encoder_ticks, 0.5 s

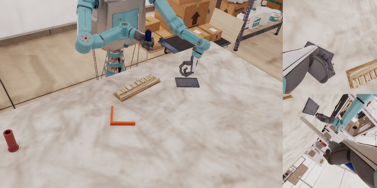R joints 71 33 -93 134 -26 -83 -2, 499 -65 283, 94 -32 -5, 32 95 0, 0, tips 37 63 103, 19 34 73, 6 33 72. L joints 55 13 -20 52 53 -93 43, 562 138 80, -51 -69 -51, -65 -8 75, 0, tips 18 -39 106, 19 -52 108, 7 -44 70. Torso joints 291. Base. Camera 1548 -922 1060, -61 47 -64, 57 82 6
2851,2419,995,3568,1752,1106,2022,0,37,63,103,19,34,73,6,33,72,2679,2196,1820,2645,2655,995,2542,0,18,-39,106,19,-52,108,7,-44,70,291,0,0,2048

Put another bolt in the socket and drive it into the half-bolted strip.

2890,2257,1034,3499,1830,1050,1969,0,35,66,102,22,47,55,6,44,58,2491,2190,2051,2735,2963,1067,2306,0,18,-40,105,19,-51,107,7,-44,69,292,0,0,2048
